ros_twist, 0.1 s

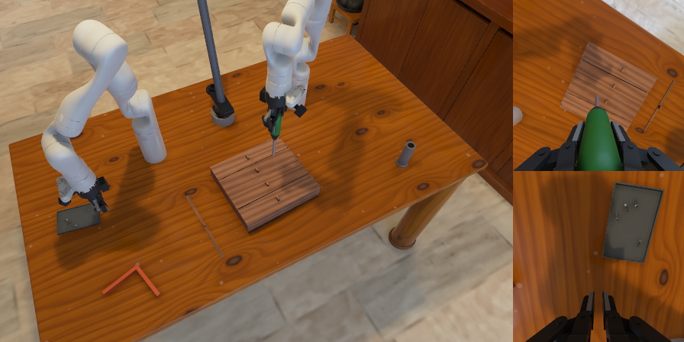R 281 -564 870, 2 5 -100, -100 1 -2, 11. L 375 39 1075, 1 -2 -100, 50 -87 2, 38. Camera 1078 -391 1966, -51 27 -82, 45 89 1

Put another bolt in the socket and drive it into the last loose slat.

right_twist: {linear: {x: -0.173, y: -0.137, z: -0.020}, angular: {x: 0.02, y: 0.03, z: -0.68}}
right_gripper: {position: 0.011}
left_twist: {linear: {x: 0.000, y: 0.000, z: 0.000}, angular: {x: 0.00, y: 0.00, z: 0.00}}
left_gripper: {position: 0.000}
